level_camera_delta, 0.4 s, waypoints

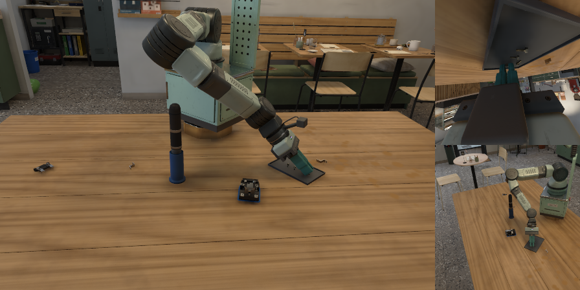R 283 487 816, 68 69 -23, 33 0 95, 6. Camera 508, 1 45 89, 100 -3 0

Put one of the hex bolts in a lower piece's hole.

R485480492505500515494
